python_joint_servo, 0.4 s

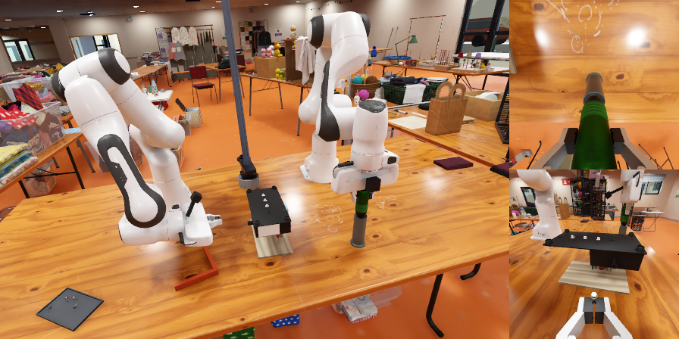R joints -46 30 40 146 69 67 16, 420 -191 121, -9 99 -14, 100 9 0, 2. L joints -12 4 25 139 -3 37 15, 538 250 181, 0 0 -100, 0 100 0, 35. Camera 1190 -217 651, -88 19 -43, 24 97 -7
right.servo_j([-0.804, 0.520, 0.703, 2.546, 1.203, 1.174, 0.285])
right.gripper.move(0.002)
left.servo_j([-0.209, 0.077, 0.432, 2.421, -0.049, 0.647, 0.262])
left.gripper.move(0.035)

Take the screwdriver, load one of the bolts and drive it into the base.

right.servo_j([-0.803, 0.521, 0.703, 2.546, 1.204, 1.174, 0.285])
right.gripper.move(0.000)
left.servo_j([-0.210, 0.046, 0.434, 2.415, -0.027, 0.681, 0.246])
left.gripper.move(0.025)
